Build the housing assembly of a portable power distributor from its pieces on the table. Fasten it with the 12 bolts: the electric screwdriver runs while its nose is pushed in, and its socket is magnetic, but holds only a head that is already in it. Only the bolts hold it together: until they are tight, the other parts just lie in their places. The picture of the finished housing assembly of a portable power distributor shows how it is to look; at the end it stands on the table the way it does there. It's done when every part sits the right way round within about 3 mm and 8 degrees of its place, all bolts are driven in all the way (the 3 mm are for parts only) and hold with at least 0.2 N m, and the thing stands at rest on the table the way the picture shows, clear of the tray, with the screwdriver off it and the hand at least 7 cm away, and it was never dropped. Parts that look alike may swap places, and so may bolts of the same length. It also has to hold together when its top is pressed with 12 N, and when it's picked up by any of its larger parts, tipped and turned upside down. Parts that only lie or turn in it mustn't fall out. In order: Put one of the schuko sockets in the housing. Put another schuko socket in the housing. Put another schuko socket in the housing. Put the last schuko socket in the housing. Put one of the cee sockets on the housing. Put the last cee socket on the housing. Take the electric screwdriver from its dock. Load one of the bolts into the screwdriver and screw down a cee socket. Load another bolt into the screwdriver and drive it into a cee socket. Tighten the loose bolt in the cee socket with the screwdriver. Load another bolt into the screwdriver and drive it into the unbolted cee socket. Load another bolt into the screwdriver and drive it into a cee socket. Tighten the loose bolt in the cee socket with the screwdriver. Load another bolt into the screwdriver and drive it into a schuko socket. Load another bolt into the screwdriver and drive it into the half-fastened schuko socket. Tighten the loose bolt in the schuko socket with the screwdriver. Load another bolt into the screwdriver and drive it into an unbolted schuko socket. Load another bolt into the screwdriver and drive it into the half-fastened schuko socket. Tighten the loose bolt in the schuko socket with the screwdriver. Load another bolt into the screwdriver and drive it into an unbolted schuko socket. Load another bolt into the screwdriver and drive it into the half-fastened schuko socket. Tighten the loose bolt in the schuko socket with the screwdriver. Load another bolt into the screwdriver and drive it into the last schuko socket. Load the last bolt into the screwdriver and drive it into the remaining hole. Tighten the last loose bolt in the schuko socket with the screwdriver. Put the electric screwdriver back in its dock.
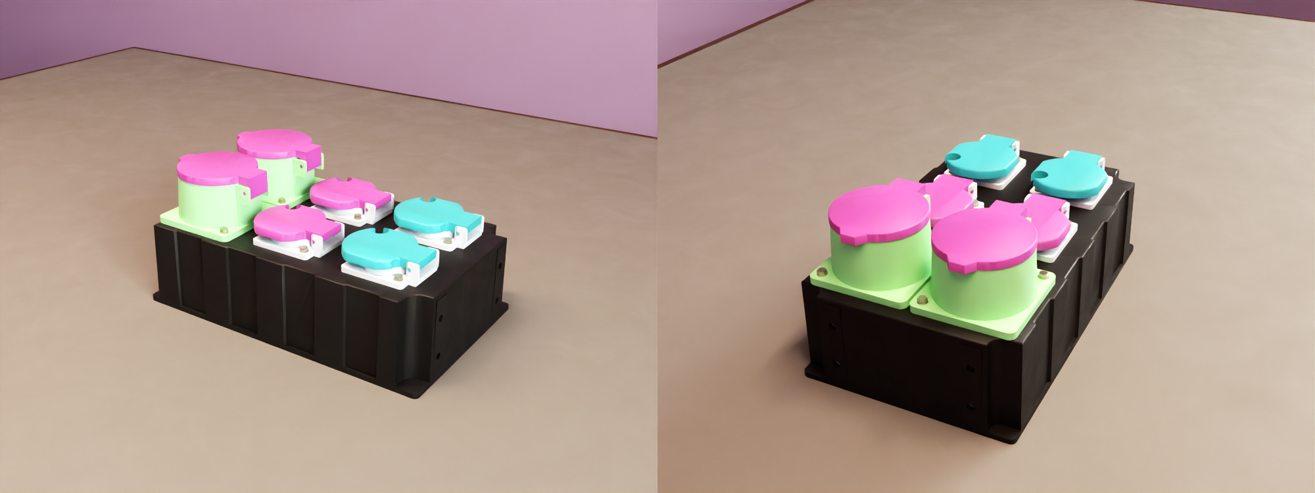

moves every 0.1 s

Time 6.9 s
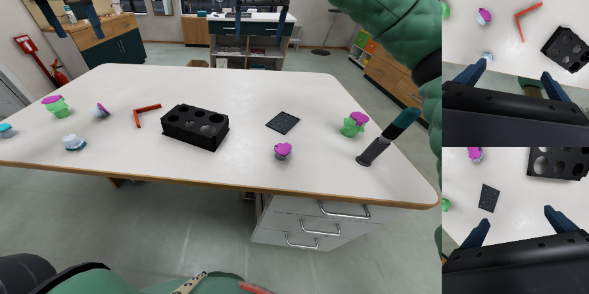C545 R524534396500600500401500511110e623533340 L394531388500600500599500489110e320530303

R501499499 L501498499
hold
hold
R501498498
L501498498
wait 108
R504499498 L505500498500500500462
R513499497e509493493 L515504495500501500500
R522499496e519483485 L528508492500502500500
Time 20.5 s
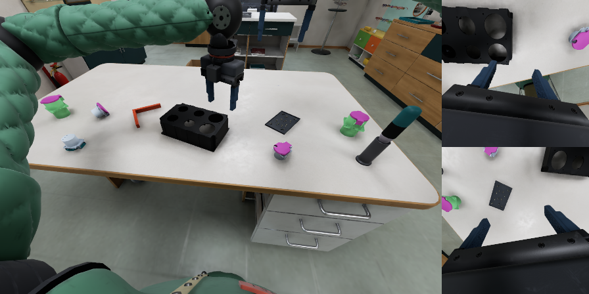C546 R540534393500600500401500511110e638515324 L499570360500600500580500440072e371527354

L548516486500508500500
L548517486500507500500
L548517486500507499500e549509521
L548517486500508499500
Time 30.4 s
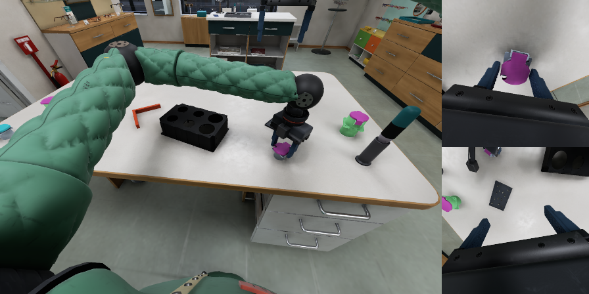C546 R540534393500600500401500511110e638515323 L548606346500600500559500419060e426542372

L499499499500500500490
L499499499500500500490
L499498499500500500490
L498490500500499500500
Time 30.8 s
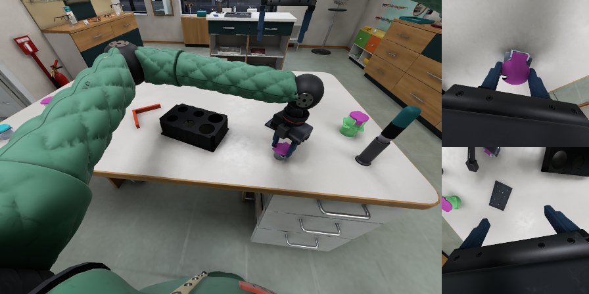C546 R540534393500600500401500511110e638515324 L548606346500600501558501419051e426542372

L497478501500497500500
L491470504500492500500
L482470509500485500500
L471475515500478500500
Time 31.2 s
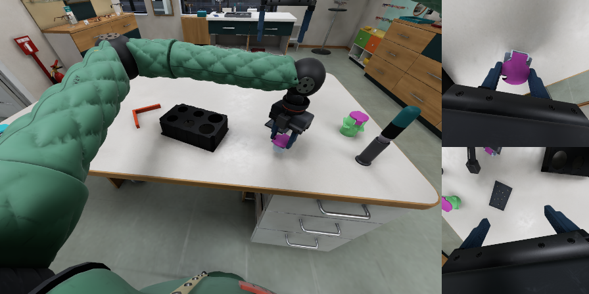C546 R540534393500600500401500511110e638515324 L545596348500600501568501427051e421537371

L462481521500472500500e459491493
L457486524500469500500
L456487524500469500500
L455487525500469500500
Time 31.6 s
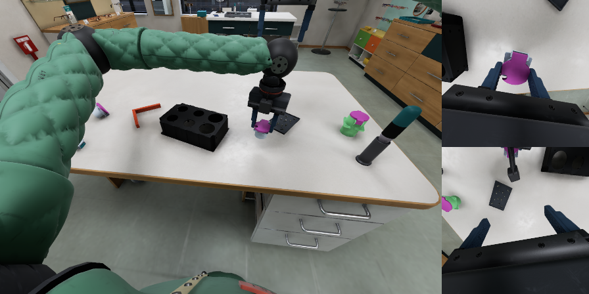C546 R540534393500600500401500511110e638515323 L530590357500600501590500456051e403533367

L455488525500468500500e456495487
L455487524500468500500
L455487524500469500500
L455488524500469500500
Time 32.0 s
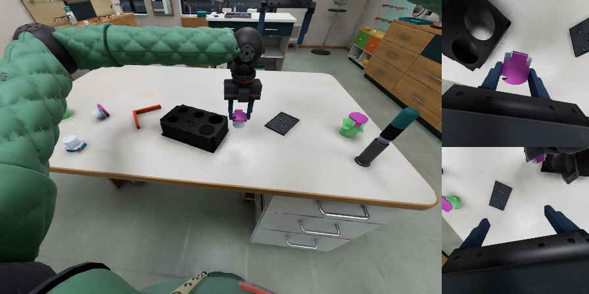C546 R540535393500600500401500511110e639516323 L512587367500600501600500502051e384531361

L455487524500469501500e463497482
L455486524501469501500
L456487524501469500500
L458489523500469500500
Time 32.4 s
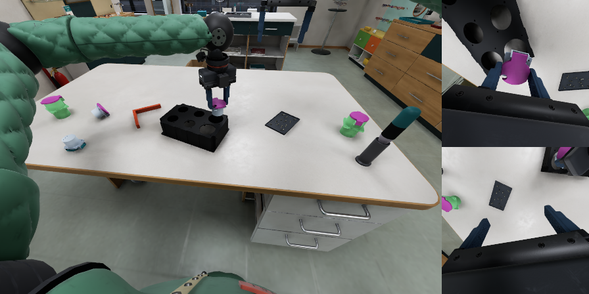C546 R540535393500600500401500511110e639515323 L493581378500600501589500546051e368529352

L459491523500469500500e475499484
L466497520500470500500
L475505514501473500500
L484515508501479501500
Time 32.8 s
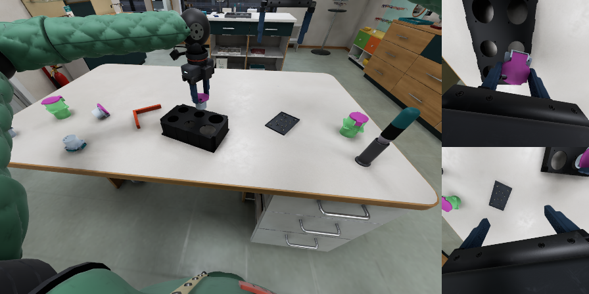C546 R540535393500600500401500511110e639516324 L476580388500600500555500583051e357529345

L493519503500485501500
L499516500500491500500
L500509500
L500504499
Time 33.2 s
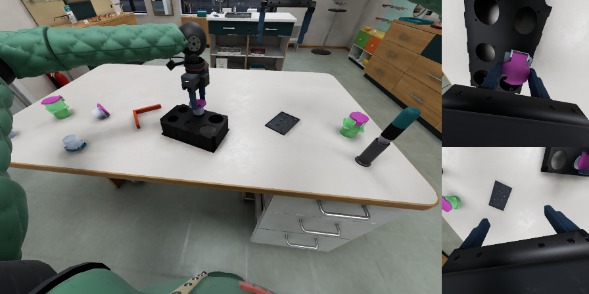C546 R540535393500600500401500511110e639516323 L474588389499600500542500591051e356532345

hold
hold
hold
L501498499
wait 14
L501498499499499501500
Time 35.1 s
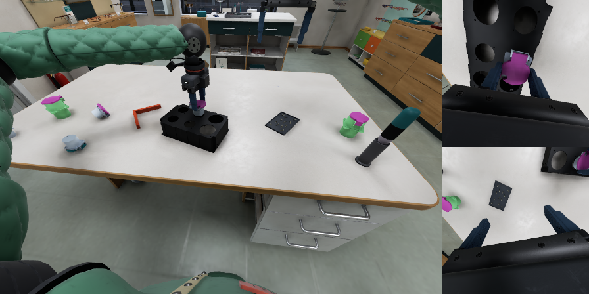C546 R540535393500600500401500511110e639516323 L474588389500600500542500591051e356533345

L501498499495500503500e512498508
L502499500491500504500
L502499500490500505500
L502499500491500505500
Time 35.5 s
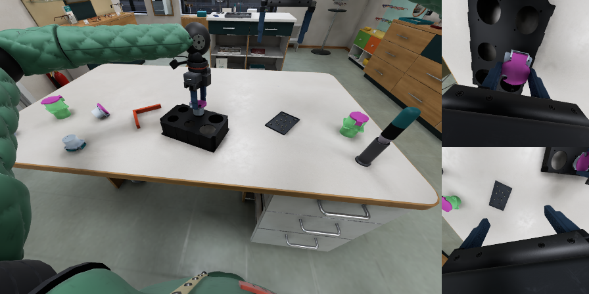C546 R540535393500600500401500511110e639516323 L474588390494599489542512590051e360531348

L501498499495500503500
hold
hold
hold
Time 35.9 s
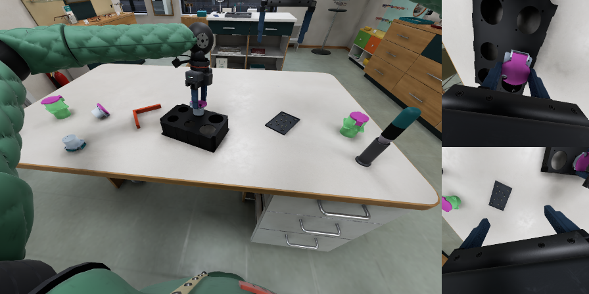C546 R540535393500600500401500511110e639515323 L474588389492598485541517589051e362531349

hold
hold
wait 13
L500500499
L500502499
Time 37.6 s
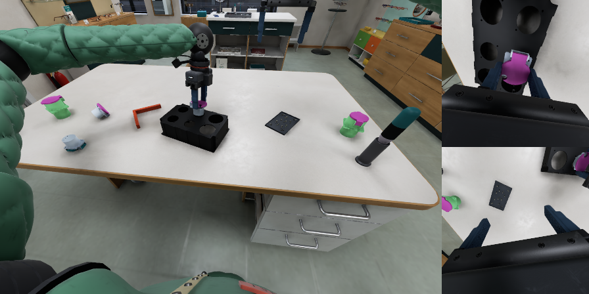C546 R540535393500600500401500511110e639516323 L474588389492599485541517589051e362531349

L500503500
L502501503
L502500503
L501499501502500499500
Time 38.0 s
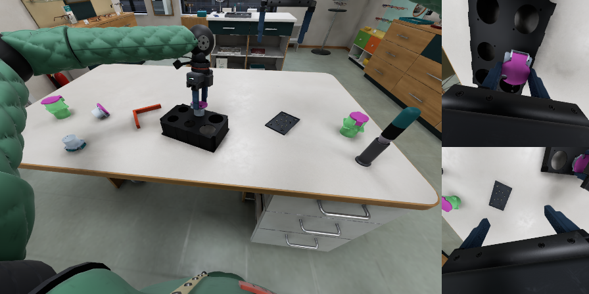C546 R540535393500600500401500511110e639516323 L475589390492598485541518589051e363532350

L500500499505500498500
L499501498507500497500
L499501497508500496500
L499501497508500496500
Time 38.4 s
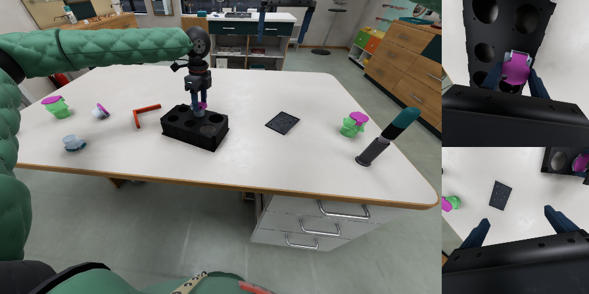C546 R540535393500600500401500511110e639516323 L474590390497600495542506591051e359533347

L499502497507500497500
L500503498505500498500
L500503498
L500503498
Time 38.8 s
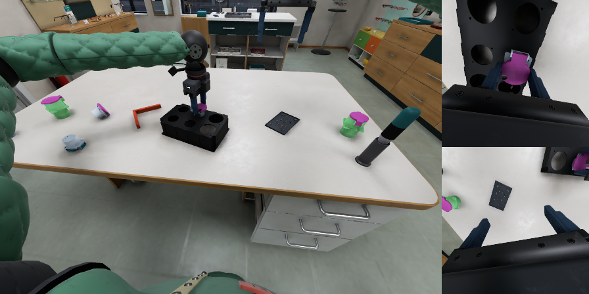C546 R540535393500600500401500511110e639516323 L474592390499600501542500591051e356534345

L500503498e503502503
L500504498
L500504499
L500504499
